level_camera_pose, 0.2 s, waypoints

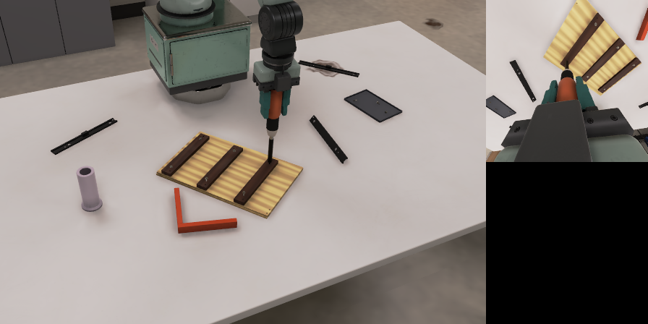R 88 701 1070, 0 100 1, -95 0 -32, 35. Camera 884, 1 63 78, 100 -2 0
R522675518500600501405500468035

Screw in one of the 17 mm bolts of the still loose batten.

R522677518500600501405500468000
